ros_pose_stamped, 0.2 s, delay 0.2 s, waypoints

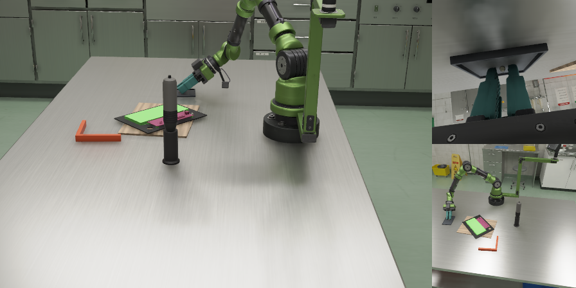R 367 -360 22, 78 16 -60, -20 98 0, 13. Camera 156 1829 712, 4 -92 -38, -100 -4 1
pose: {position: {x: 0.3670, y: -0.3603, z: 0.0217}, orientation: {x: -0.091, y: 0.890, z: 0.045, w: 0.445}}
gripper: {position: 0.0131}

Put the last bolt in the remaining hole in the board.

pose: {position: {x: 0.3669, y: -0.3600, z: 0.0223}, orientation: {x: -0.090, y: 0.893, z: 0.046, w: 0.438}}
gripper: {position: 0.0091}
